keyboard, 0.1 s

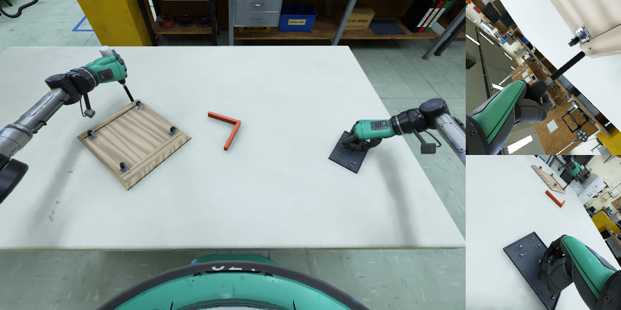R 404 557 383, -7 100 2, -96 -8 27, 0, tips 18 40 105, 19 54 107, 7 44 67, -10 42 59, -22 41 53. L -405 398 647, -26 10 96, -96 -15 -25, 0, tips 35 -64 102, 20 -37 68, 6 -36 68, -9 -32 63, -22 -31 61. Base. Head 0 52. Camera 562, 0 84 54, 100 0 0

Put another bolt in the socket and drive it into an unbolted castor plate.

-
